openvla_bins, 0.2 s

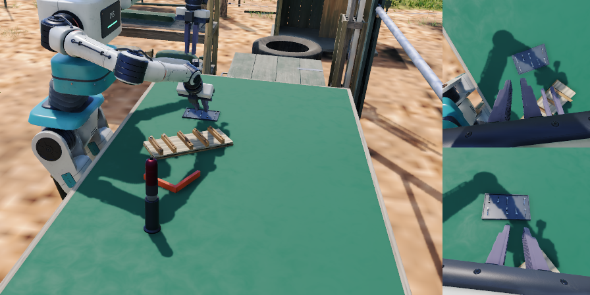R -76 -157 1874, 13 37 92, 96 18 -20, 26. L -125 -392 1937, -9 92 37, 94 20 -27, 18. Base. Camera 1598, 6 -88 -47

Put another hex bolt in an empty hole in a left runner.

136 122 155 143 116 117 37 133 110 141 139 118 120 36 128 128 128
